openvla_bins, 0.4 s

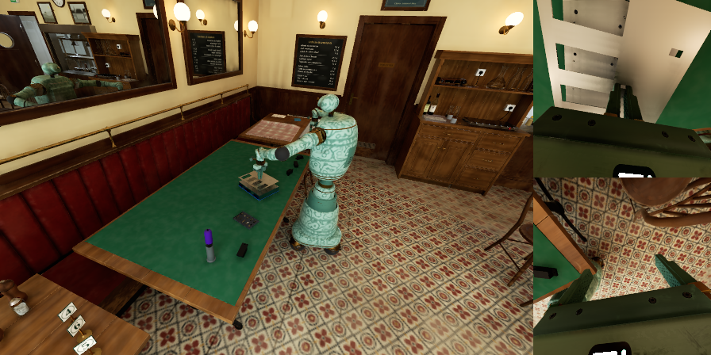R 505 -501 2426, -5 86 51, 59 -39 70, 110. L -52 -2 1741, -5 86 52, 71 -33 62, 7. Base. Camera 996, 4 -85 -52

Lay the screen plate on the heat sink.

128 128 128 128 128 128 255 127 147 136 128 134 131 0 128 128 128
